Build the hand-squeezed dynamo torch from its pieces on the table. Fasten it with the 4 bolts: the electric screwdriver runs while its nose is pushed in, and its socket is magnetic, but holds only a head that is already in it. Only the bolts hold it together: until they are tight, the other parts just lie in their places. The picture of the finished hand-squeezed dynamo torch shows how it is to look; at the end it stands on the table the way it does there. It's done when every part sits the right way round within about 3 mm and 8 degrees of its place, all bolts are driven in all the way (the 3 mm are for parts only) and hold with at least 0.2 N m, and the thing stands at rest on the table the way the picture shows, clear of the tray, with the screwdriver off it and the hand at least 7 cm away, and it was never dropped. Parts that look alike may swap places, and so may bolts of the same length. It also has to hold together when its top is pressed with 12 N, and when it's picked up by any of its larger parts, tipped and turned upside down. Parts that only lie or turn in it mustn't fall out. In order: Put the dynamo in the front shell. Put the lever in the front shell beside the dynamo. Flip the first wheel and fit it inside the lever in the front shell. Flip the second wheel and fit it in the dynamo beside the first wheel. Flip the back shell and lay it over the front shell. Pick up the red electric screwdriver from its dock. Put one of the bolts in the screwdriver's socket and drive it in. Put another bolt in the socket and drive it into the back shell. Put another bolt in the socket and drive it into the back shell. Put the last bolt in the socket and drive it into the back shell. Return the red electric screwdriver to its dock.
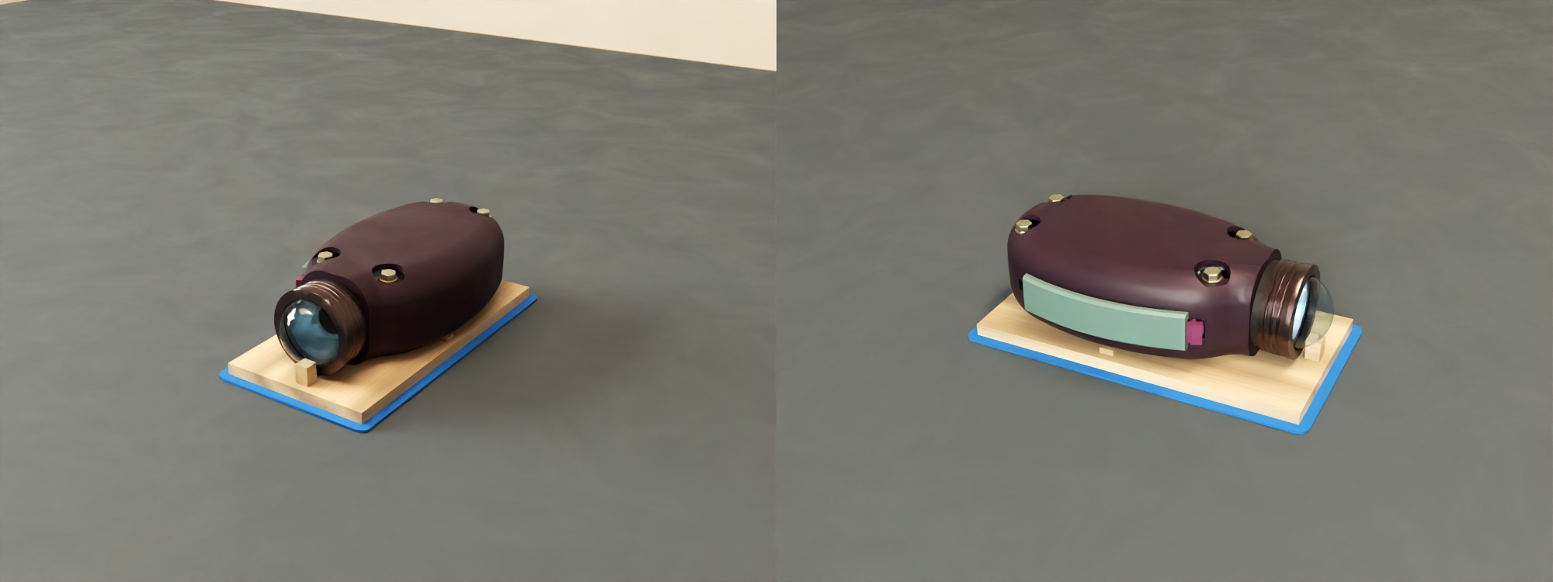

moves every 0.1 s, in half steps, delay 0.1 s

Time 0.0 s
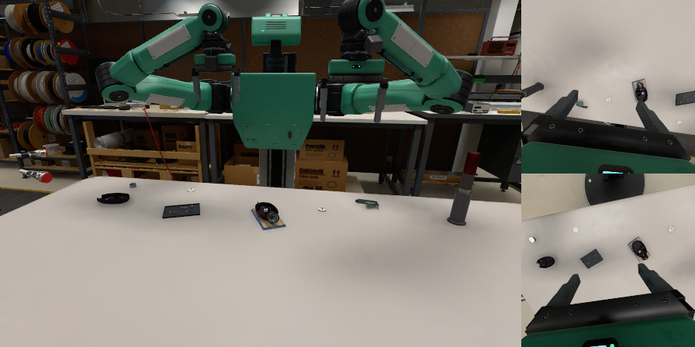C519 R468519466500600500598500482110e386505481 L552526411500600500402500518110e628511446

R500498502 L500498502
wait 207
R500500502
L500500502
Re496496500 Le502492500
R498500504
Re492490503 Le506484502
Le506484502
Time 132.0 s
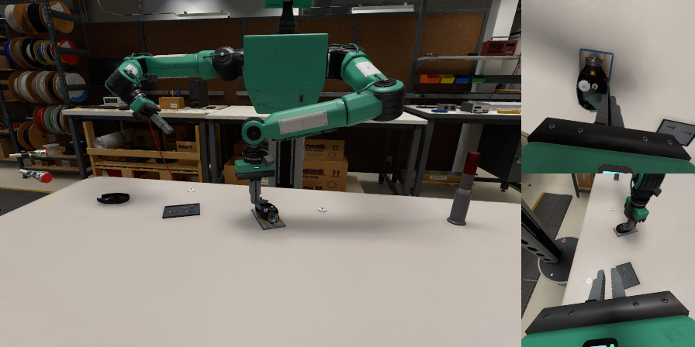C519 R425545480570571487502481402012e366491577 L496592442501600499403501475003e587516448

hold
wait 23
L502500504500502500500
L504504504500504500500
L504506504
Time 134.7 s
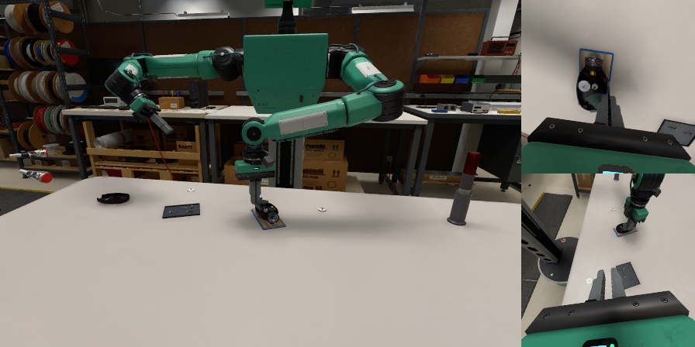C519 R425545480570571487502481402012e366491577 L496593442501600499403501475003e587517448

hold
L502500502
L504498502
hold
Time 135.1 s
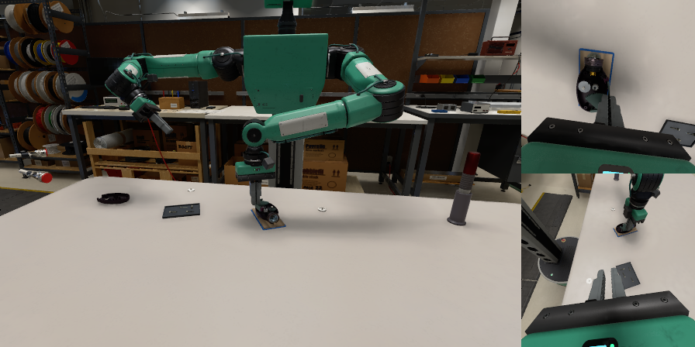C519 R425545480570571487502481402012e366491577 L496594442501600499403501476003e587517448

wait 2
L500498500
L500500502
hold
L504500504
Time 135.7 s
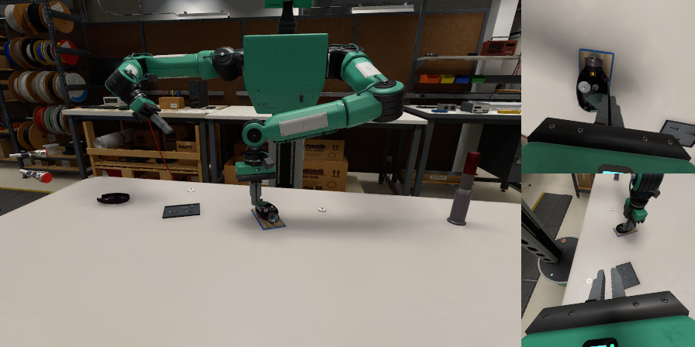C519 R425545480570571487502481402012e366491577 L496594442501600499403501476003e587517448

hold
L502498502
L502500502
hold
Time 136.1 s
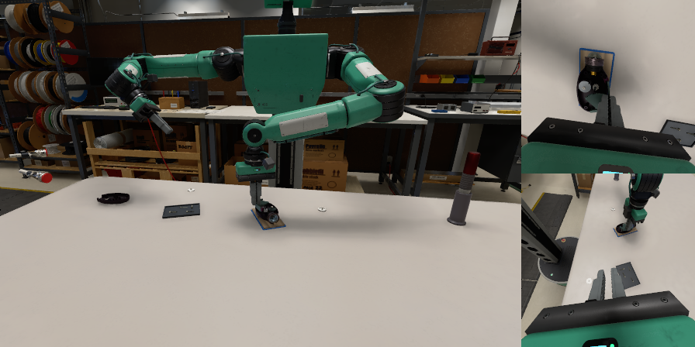C519 R425545481570571487502481402012e366491577 L497594443501600499403501476003e587517448

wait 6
L504500502
hold
hold
hold
hold
L502498502
hold
L500500502
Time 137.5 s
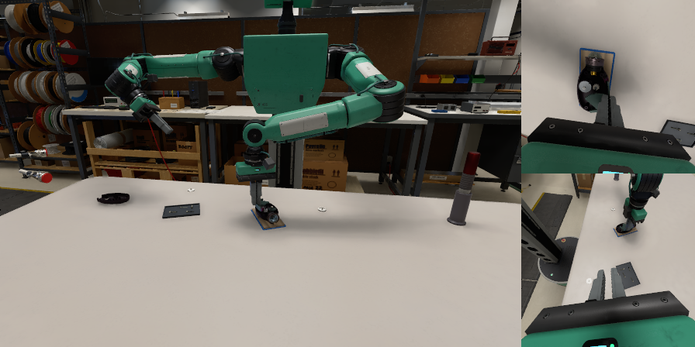C519 R425545480570571487502481402012e366491577 L497594443501600500403501476003e587517448

hold
L500500500
hold
L502498498
L504498500
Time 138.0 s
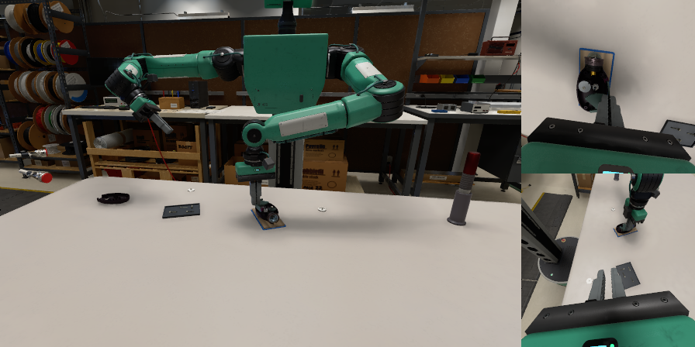C519 R425545481570571487502481402012e366491577 L497594443501600500403501476003e587517448

hold
L502500502
L502500504
hold
